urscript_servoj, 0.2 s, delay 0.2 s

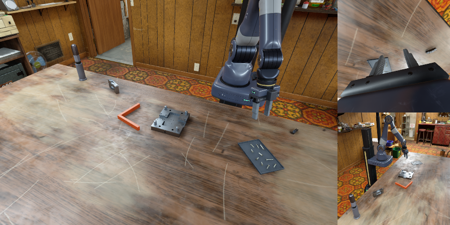R joints -22 22 118 10 29 147, 374 149 839, 15 15 -98, -73 68 -1, 54. Torso joints 430. Base. Camera 1113 52 1318, -74 -32 -60, -41 91 2
servoj([-0.3922, 0.3866, 2.0573, 0.1672, 0.5012, 2.5699])
rq_move(129)
set_torso([0.430])
set_base([0.000, 0.000, 0.0000])

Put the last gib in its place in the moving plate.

servoj([-0.6996, 0.5143, 1.8963, 0.0416, 0.6439, 2.8060])
rq_move(140)
